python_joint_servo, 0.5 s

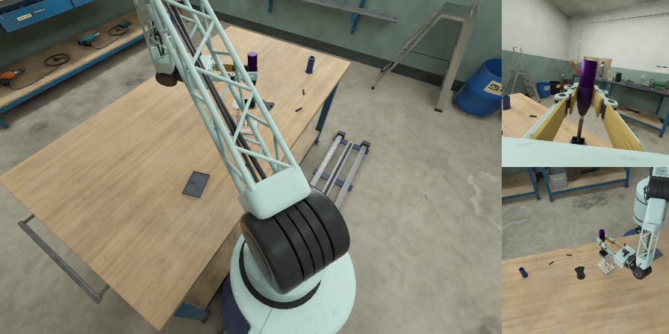R joints 28 61 96 -61 103 -21, 462 -553 305, -86 -50 2, -50 86 0, 36. Torso joints 166. Base. Camera 19 149 825, 31 -49 -82, -84 -54 0
arm.servo_j([0.486, 1.060, 1.669, -1.058, 1.798, -0.358])
arm.gripper.move(0.036)
torso.move(0.166)
base.move(0.000, 0.000, 0.000)

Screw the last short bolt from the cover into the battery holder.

arm.servo_j([0.486, 1.066, 1.667, -1.057, 1.795, -0.354])
arm.gripper.move(0.024)
